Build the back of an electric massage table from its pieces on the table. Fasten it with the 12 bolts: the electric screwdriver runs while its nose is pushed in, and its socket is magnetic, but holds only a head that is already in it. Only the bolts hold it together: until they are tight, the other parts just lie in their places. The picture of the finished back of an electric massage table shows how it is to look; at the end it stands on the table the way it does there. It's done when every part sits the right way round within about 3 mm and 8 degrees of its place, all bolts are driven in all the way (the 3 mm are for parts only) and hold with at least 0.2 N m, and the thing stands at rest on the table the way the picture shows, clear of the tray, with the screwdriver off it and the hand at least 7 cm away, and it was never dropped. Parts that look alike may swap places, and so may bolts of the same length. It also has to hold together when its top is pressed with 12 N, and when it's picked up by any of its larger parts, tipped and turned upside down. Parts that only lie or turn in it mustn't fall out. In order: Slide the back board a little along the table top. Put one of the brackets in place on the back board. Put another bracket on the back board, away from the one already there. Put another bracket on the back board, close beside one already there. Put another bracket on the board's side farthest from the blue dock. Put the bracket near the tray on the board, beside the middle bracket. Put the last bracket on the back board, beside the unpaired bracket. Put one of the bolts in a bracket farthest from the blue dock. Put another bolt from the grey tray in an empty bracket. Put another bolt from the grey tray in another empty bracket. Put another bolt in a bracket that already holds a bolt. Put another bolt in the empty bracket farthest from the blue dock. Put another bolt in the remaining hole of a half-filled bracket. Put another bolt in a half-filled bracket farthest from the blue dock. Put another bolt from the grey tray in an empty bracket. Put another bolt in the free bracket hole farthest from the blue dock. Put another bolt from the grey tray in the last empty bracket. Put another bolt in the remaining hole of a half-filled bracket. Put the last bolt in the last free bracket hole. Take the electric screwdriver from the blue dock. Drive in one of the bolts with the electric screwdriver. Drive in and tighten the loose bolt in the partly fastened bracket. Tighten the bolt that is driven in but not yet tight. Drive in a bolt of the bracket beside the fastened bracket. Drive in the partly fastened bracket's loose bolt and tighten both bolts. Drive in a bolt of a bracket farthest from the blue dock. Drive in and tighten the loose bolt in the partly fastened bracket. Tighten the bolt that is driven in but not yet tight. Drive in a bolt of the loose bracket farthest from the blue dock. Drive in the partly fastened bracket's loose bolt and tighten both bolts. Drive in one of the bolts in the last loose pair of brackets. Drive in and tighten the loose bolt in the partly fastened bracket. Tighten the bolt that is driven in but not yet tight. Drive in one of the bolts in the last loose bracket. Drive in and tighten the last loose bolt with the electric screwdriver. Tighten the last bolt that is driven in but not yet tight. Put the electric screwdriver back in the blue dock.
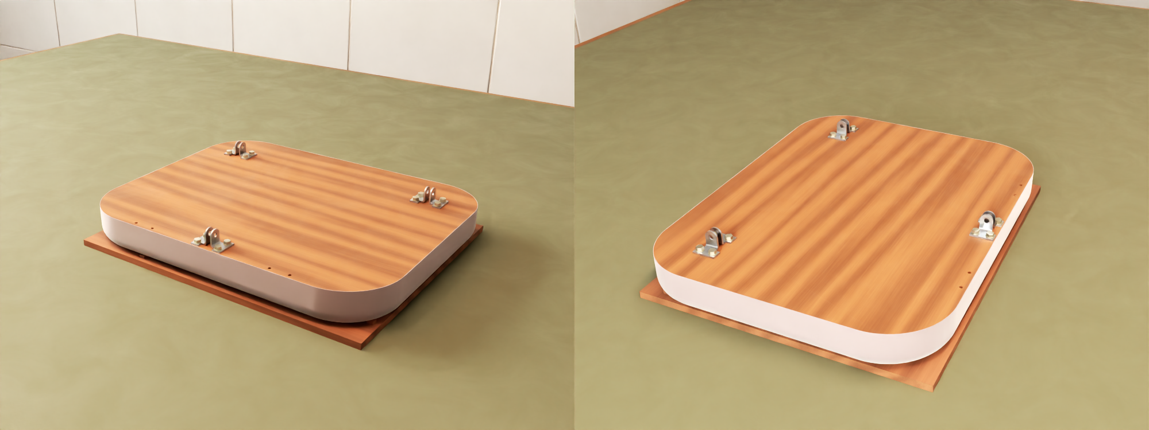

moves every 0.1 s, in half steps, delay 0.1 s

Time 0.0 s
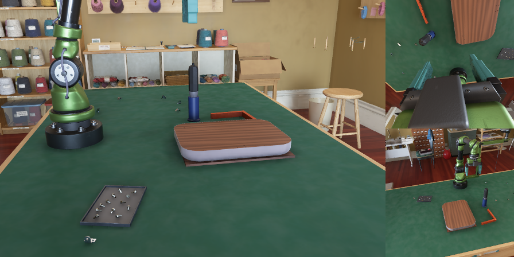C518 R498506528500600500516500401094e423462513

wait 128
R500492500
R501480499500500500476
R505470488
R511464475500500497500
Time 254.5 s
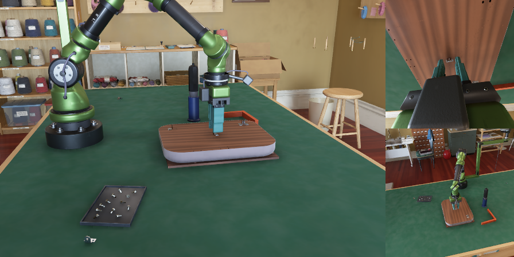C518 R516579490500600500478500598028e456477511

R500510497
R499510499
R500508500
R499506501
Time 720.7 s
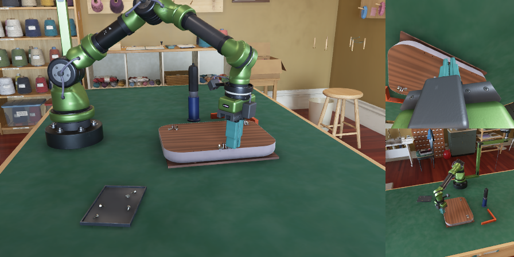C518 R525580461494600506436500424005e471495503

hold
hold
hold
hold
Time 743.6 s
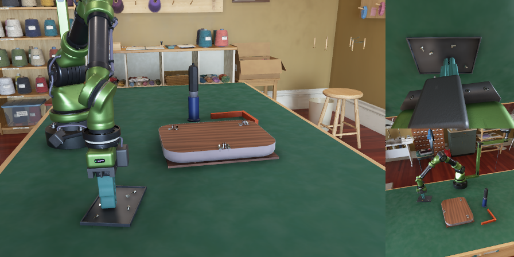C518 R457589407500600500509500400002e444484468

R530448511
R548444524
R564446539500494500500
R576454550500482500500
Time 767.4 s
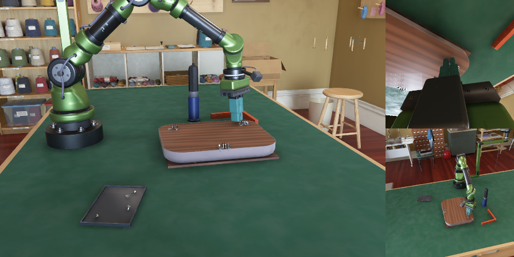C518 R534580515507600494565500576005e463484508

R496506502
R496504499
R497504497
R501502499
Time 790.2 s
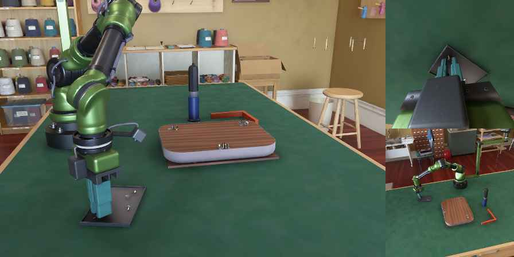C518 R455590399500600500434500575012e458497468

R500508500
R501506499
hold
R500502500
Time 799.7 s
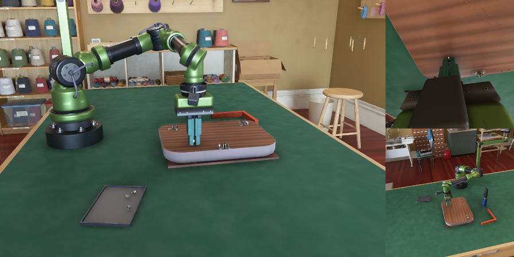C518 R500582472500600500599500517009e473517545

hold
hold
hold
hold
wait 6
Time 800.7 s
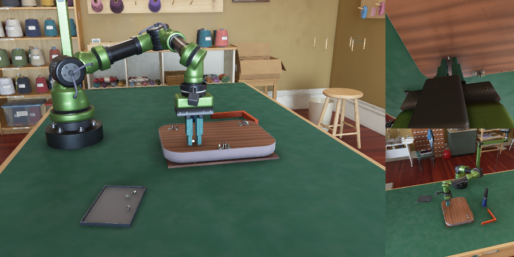C518 R500582472500600500599500517014e473517545

hold
hold
hold
hold
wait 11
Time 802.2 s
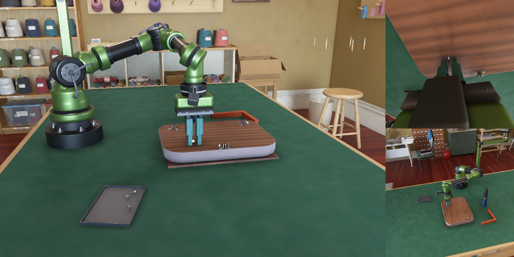C518 R500582472500600500599500517014e473517545

hold
hold
hold
hold
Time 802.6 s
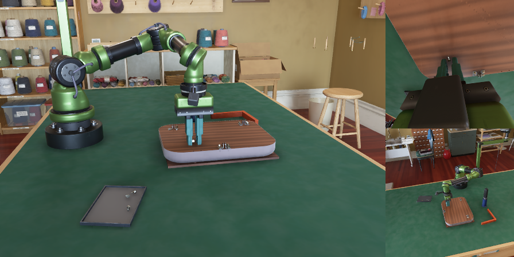C518 R500582472500600500599500517014e473517545

hold
hold
hold
hold
hold
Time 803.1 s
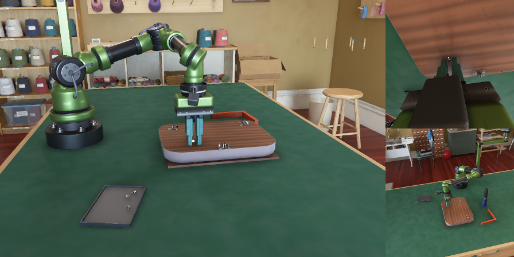C518 R500582472500600500599500517014e473517545

hold
hold
hold
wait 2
R500492500
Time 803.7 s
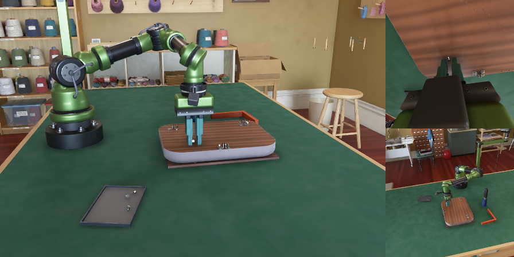C518 R500582472500600500599500517014e473517545

R499480501500500500495
R499468504
R499460507503500500500
R499466516516500503505
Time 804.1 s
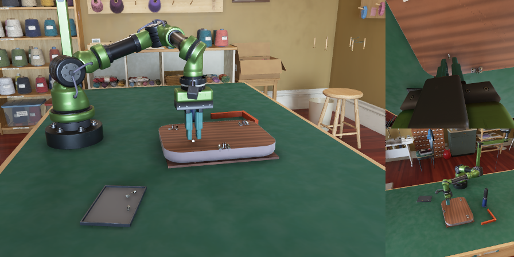C518 R500576473500600501599500517008e472513545

R500476527530500506500
R497492527537500507500
R495504520536500505500
R496514513527500506500
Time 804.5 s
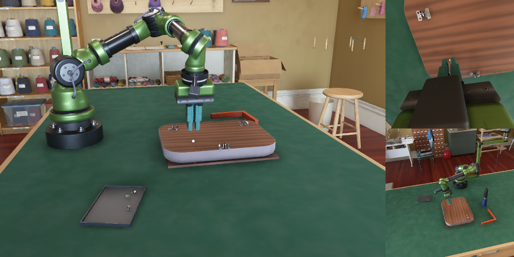C518 R499574478496597524599500517009e472504535

R499518507519500503500
R497512503
hold
R500502500
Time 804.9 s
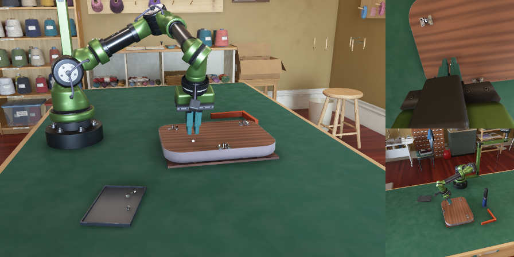C518 R499576479494595532599500517009e474503531

hold
hold
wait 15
R500504500
R499508499500498500500
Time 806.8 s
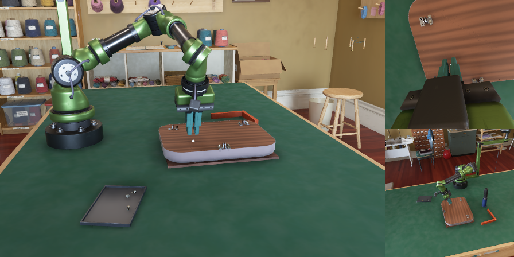C518 R499576479495595532599500517009e474504531

R497512497
R499512499500498500500
R500512500
R500510500
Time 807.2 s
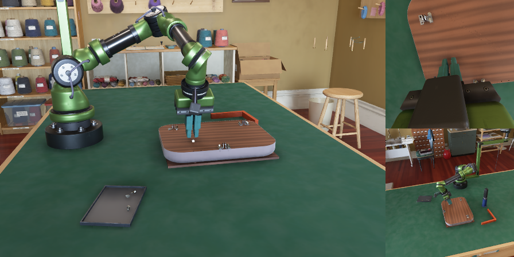C518 R499579478494595532598500519009e475505530

R500508500
R501506501
R501506501
hold
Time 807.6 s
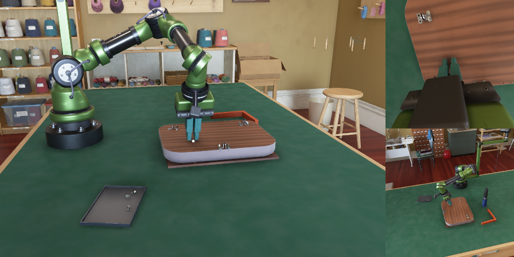C518 R499580479494595532598500519009e475506531

R500504500
hold
R499504499
hold
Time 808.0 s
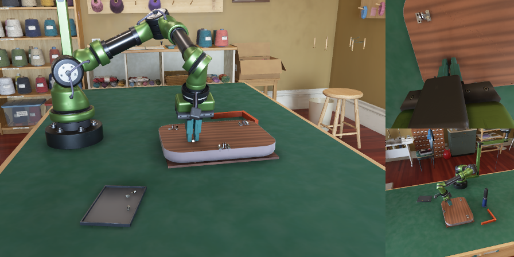C518 R499581479494595532598500519009e475506531

hold
R499502499500500500497
hold
hold
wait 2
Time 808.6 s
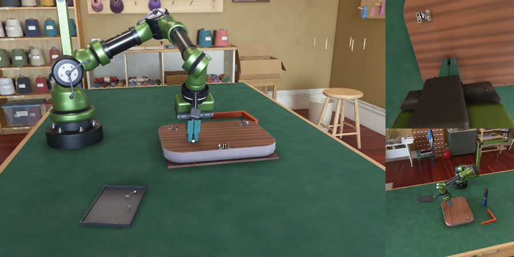C518 R499581478494595532598500519003e475506530

R500502500500500500497
hold
hold
R501502501500500500505
hold
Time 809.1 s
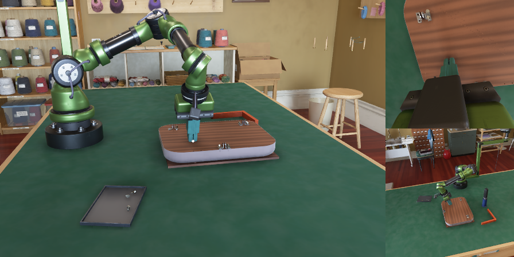C518 R499581478494595532598500518002e475506530

hold
hold
hold
R500502500
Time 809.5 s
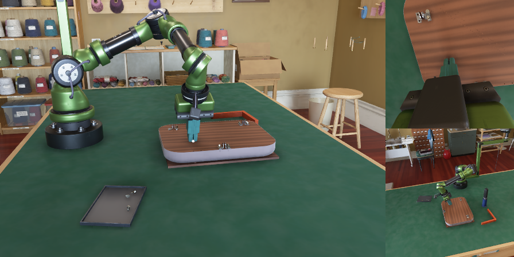C518 R499581478494595532598500518002e475506530

hold
hold
hold
hold
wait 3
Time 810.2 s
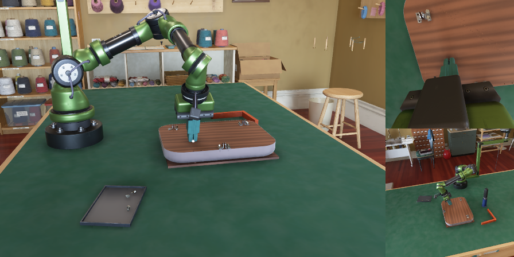C518 R499581478494595532598500518002e475506530

hold
R500502500500500500515
R500502500500500500512
R500500500
R500498500
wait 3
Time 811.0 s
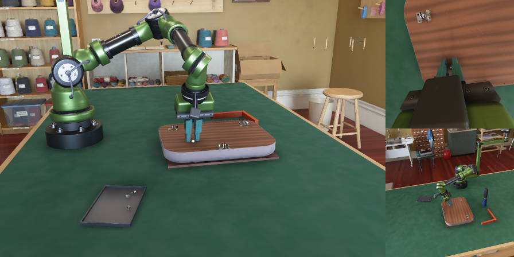C518 R499581478494595532598500518014e475506530

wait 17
R500500500501500501500
R501494499509500502500
R500488497520500505500
R501488496533500505500
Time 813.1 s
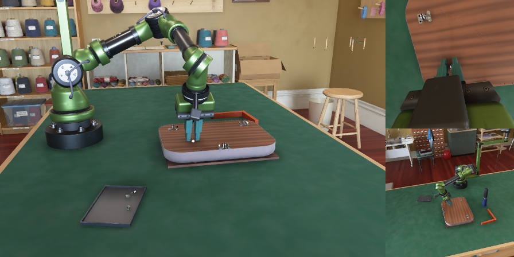C518 R499580478492592539598501518014e476504525

R503490494543500506500
R501492493550500510500
R501492493554500511500
R501494493553500510500
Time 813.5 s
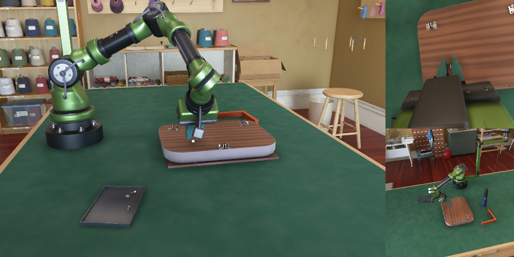C518 R499578477487575564598501519014e477503508

R501496493549500509500
R500500494541500508500
R500502494537500507500
R500502494529500504500e478524426
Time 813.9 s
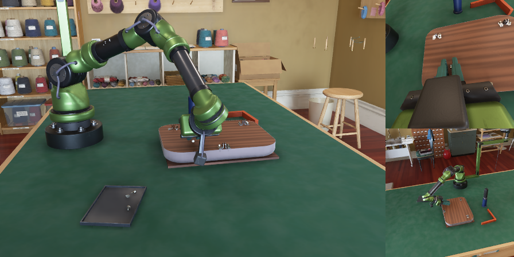C518 R499577476483545587598500519014e473509480

R501504496521502503500
R501506499511502502500e485512465
R500506500504500501500
hold
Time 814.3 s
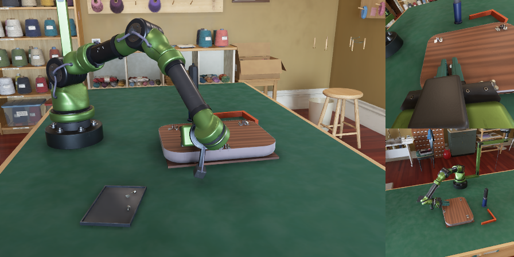C518 R499578475483536592598500519014e470512472

hold
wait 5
R500502500
hold
hold
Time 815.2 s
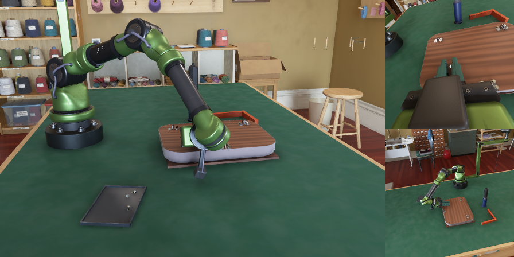C518 R499579475482536592598500519014e470512472

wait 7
R501500501500500500496
hold
R500500500
hold
R500500500500500500497
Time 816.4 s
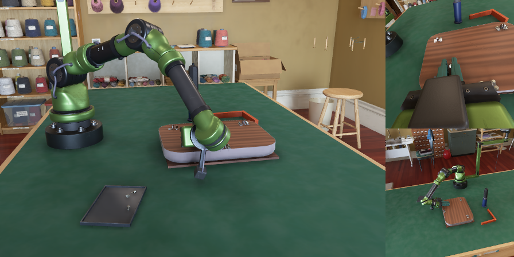C518 R499579475482536592598500519010e470512472

hold
R500500500500500500497
hold
hold
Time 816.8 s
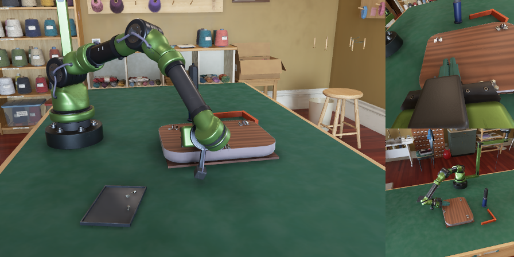C518 R499579475482536592598500519005e470512472

R500500500500500500505
hold
hold
hold
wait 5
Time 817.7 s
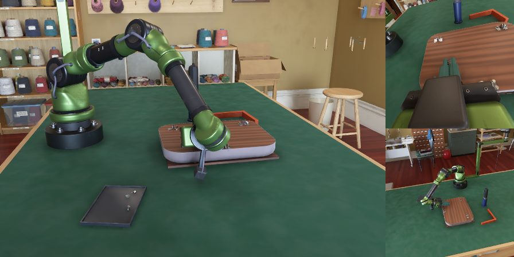C518 R499579475482536592598500519005e470512472

hold
hold
hold
hold
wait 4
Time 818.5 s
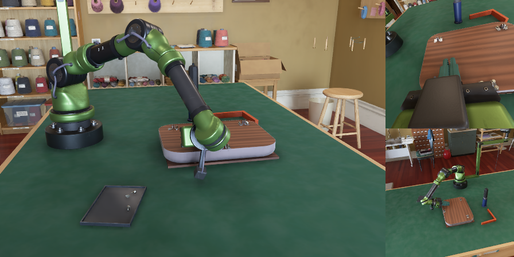C518 R499579475482536592598500519005e470512472

hold
hold
hold
hold
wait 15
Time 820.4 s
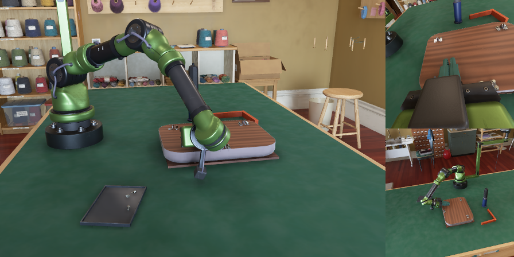C518 R499579475482536592598500519005e470512472

hold
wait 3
R500496500
R501486501
R501478501496492499500
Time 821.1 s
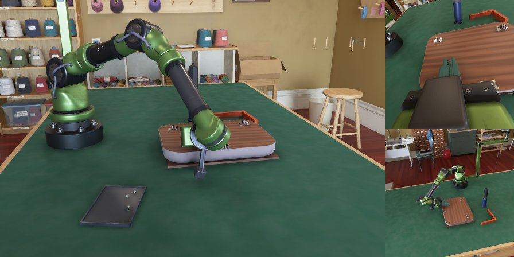C518 R499577475483536592598500519005e470511472

R503472500487476496500
R508472500481460494500
R514476496475448489500
R515482492471440485500
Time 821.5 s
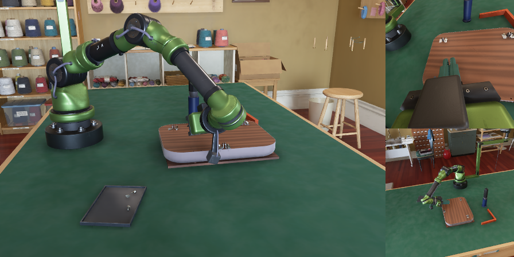C518 R501572475462549579590500544005e470508474

R514486491472436480500
R514490491475436477500
R515492486476436476500
R516492485479434473500
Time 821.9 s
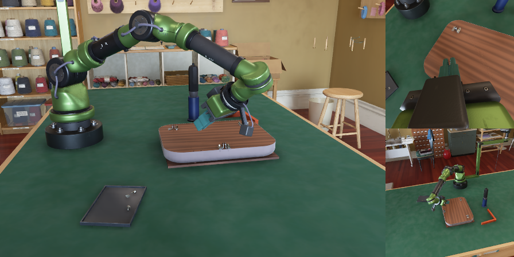C518 R504569473442569543560500580005e472505483

R518494484483434468500e488452540
R516496482487436467500
R516496482493436466500
R516498482495434466500
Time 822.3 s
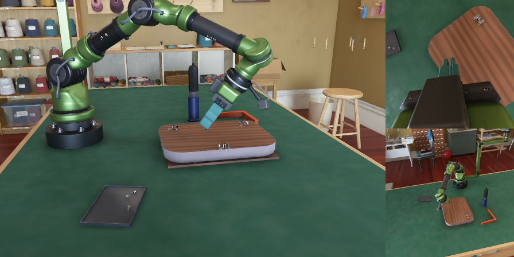C518 R507568469448585508515499599005e468494491

R517502481500434465500
R517504481504434463500
R516502479508436464500
R513504479513436468500
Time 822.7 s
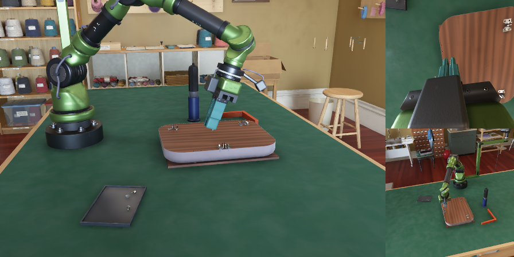C518 R511569465473596491466500594005e459482492

R513508479515438471500
R516512482517442472500e461482462
R516512485519446476500
R513512485519454482500
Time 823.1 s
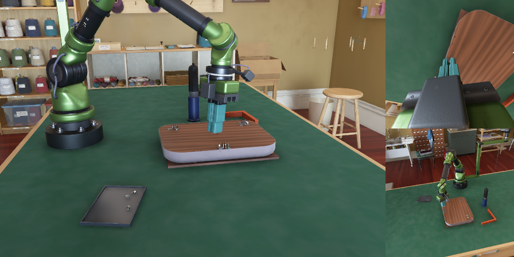C518 R514571461496600497429500571005e451478486

R509514490515462486500
R508516494512470489500
R506520497510478492500
R504518496506488497500
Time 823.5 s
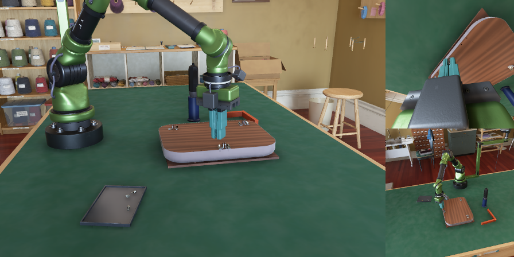C518 R516574460504600506415500552005e449480479

R501510499503494500500
R500502500
hold
hold
hold
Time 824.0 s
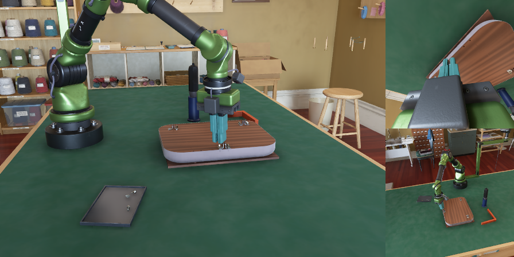C518 R516576459504600508413500550005e449481478

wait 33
R500504500
R500508500
R500510500
R499510499
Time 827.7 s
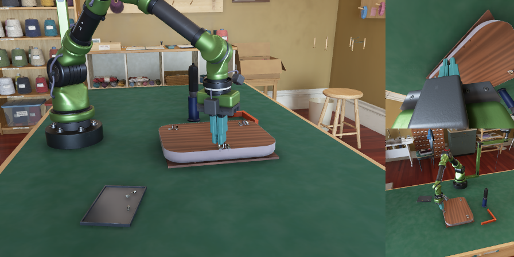C518 R516577459504600508413500550005e450481478

R499510499
R497508500
R499506501
R500506500
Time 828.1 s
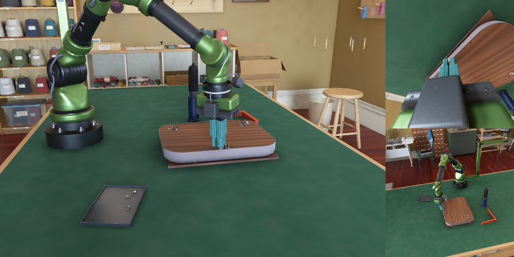C518 R516579459504600508414500550005e450481478

R501506499
R501504499
R500504497
R499504499
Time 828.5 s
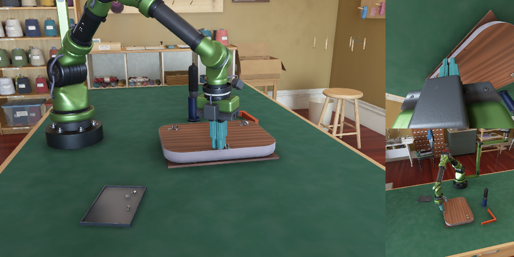C518 R516580459504600508413500550005e451482477

hold
R499502501
hold
hold
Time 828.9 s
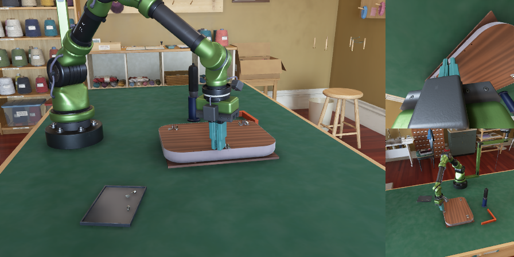C518 R515580459504600508414500550005e451482477

hold
hold
hold
hold
hold
